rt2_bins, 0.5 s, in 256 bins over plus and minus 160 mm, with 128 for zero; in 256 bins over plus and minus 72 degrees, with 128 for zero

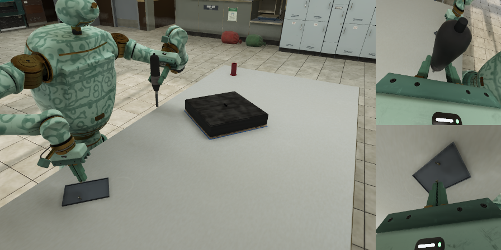R 445 -355 819, 19 11 -98, -90 -38 -22, 2. L 499 18 1053, 0 -76 -65, -100 0 0, 35. Base. Camera 1084 -761 1407, -43 75 -50, 87 49 0

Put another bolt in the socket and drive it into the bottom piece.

0 137 201 148 114 82 179 255 128 128 127 128 128 128 195 128 128 128
